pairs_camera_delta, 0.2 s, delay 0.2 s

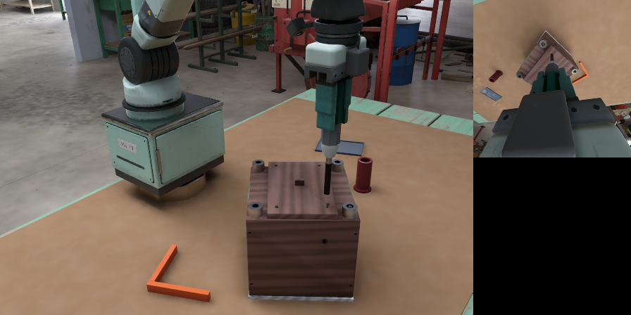R 153 -63 700, 4 89 44, -68 35 -64, 29. Camera 634, -4 -89 -45

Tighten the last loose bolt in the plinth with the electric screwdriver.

position x=+7 y=+4 z=+1 rotation rx=+0.0 ry=-0.9 rz=-0.4 grip=-29
